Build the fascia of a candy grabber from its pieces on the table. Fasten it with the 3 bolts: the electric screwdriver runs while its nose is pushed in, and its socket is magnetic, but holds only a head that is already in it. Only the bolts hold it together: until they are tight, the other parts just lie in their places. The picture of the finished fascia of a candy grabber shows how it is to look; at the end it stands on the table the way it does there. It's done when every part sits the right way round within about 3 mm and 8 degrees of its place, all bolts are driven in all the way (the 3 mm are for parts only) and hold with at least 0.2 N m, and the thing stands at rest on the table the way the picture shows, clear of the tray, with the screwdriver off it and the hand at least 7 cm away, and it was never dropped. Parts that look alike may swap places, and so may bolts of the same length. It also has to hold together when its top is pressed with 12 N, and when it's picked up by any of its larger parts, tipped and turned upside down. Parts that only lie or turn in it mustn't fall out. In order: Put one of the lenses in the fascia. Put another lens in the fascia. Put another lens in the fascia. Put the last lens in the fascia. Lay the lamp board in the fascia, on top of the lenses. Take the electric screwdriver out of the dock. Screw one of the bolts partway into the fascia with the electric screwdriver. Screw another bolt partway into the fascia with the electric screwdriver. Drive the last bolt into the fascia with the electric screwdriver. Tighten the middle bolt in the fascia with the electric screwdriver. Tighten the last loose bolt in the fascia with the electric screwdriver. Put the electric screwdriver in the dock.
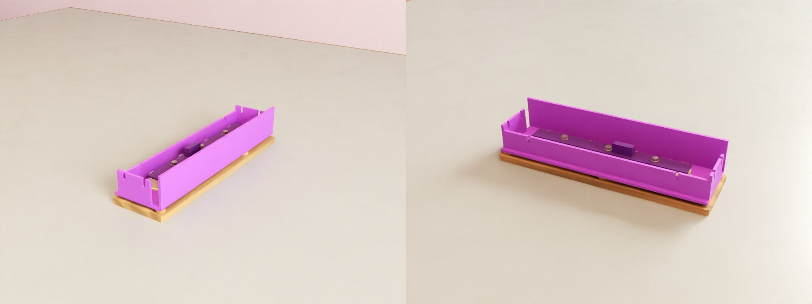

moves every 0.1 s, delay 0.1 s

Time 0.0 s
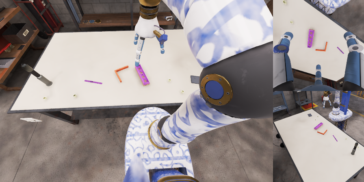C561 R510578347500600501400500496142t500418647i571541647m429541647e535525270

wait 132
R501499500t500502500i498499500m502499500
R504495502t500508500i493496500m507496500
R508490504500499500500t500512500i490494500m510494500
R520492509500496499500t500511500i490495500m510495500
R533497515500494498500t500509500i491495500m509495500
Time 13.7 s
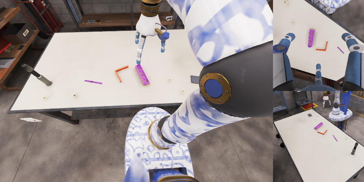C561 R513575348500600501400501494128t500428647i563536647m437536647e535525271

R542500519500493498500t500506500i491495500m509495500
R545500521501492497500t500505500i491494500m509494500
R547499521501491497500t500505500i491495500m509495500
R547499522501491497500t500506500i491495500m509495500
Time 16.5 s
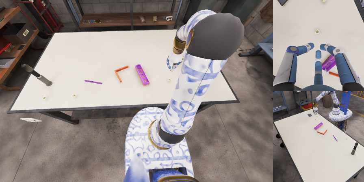C561 R563635371508600503406509466015t500478647i511506647m489506647e540533301

R502529501t500506500i494497499m506497499
R503529501t500505500
R502529501t500505500
R502527501t500505500
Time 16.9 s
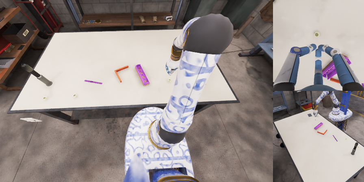C561 R564649372508600503406509466003t500486647i507503648m493503648e541537309

R501522500t500505500
R501515500t500505500
R501508500t500506500
Rt500503499
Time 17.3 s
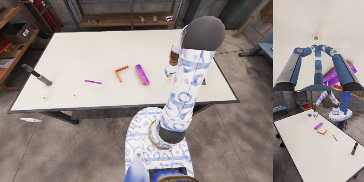C561 R564657372508600503406509466000t500490647i507503648m493503648e542539313

Rt500505497i492496496m508496496
Rt500507496i490494494m510494494
R500500500
hold
Rt500506497
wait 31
R500502499
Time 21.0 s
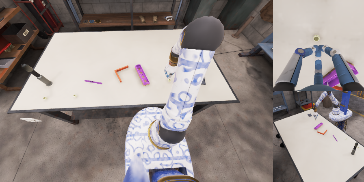C561 R564658372508600504406509466000t500492647i506503648m494503648e542540313

R503509498t500503498i495497496m505497496
R505515497t500498499i501501498m499501498
R505518497t500496500i504503499m496503499
R504516497
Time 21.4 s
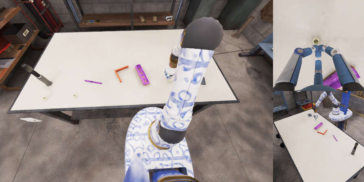C561 R566663371508600504406509466002t500490646i507504646m493504646e544542316

R502513498
R501509499
R501508499e497504505
R501507500
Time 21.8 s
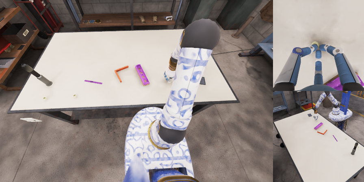C561 R567668370508600503406509466007t500488647i510506646m490506646e544544319

R501504501
R502502501
hold
Rt500497501
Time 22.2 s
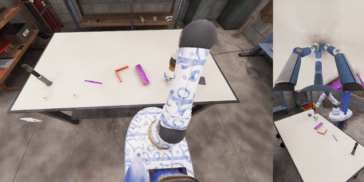C561 R567669371508600504406509466006t500490646i510506646m490506647e544544319

R500501500500499500500t500502501i497498500m503498500
Rt500503501i496498500m504498500
Ri496498500m504498500
Rt500500501i499499499m501499499
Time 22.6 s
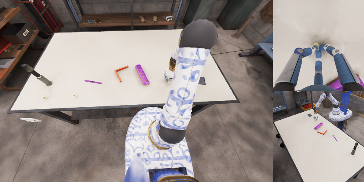C561 R567669371509600504407509466003t500492647i508506648m492506648e544544319

Rt500502498i495496496m505496496
Rt500504497i492494495m508494495
Ri493495496
Rm506495496
hold
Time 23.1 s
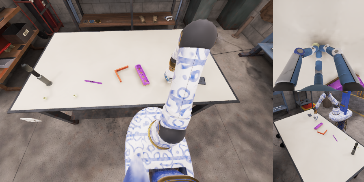C561 R567669371509600504407509466001t500493646i507505646m493505646e544544319

hold
hold
Ri495495497
Rm505496497
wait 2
R500499500
R498492500m505495497
R496482501
